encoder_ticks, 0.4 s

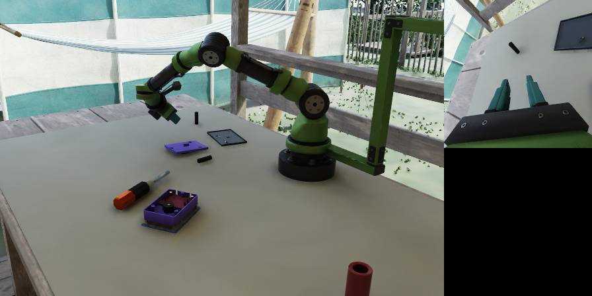R joints 32 59 -33 76 -49 68 -57, 181 -510 70, -66 -46 -60, -25 88 -40, 36. Camera 923 906 548, -53 -77 -35, -83 56 1
2412,2716,1672,2911,1487,2821,1394,36

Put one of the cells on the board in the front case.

2491,2740,1667,2929,1418,2783,1170,36
